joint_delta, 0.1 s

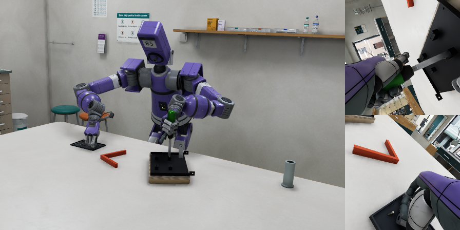R joints 100 49 -79 102 43 -52 46, 608 -145 757, 11 3 -99, 94 31 11, 0, tips 18 40 104, 19 54 106, 7 45 62, -10 43 55. L joints 95 51 -60 102 12 -63 -14, 693 310 915, 59 73 -35, -75 65 9, 0, tips 64 -96 79, 21 -30 71, 5 -28 60, -10 -25 56. Torso joints 294. Base. Camera 2004 725 1324, -92 -31 -23, -33 94 4

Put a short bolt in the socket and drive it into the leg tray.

R498498499496499501500500t501504499i501496498m500499501r500499501 L494500497497494507501500t501501501i500499496m500497499r499496496 B500500500
